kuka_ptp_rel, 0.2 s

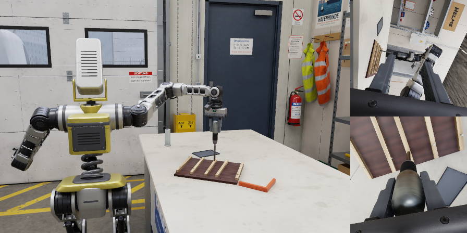R joints 116 34 75 93 69 89 88, 91 -638 962, 0 0 -100, 60 80 0, 35. L joints 22 29 -10 111 -65 71 36, 399 73 971, 0 -100 0, 0 0 100, 40. Torso joints 307. Base. Camera -1332 -133 1301, 97 -19 -17, -19 -98 0

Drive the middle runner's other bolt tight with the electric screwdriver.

R: PTP_REL {A1 -0.05, A2 0.03, A3 0.10, A4 0.00, A5 0.04, A6 -0.07, A7 0.01}
R: GRIP(25.2)
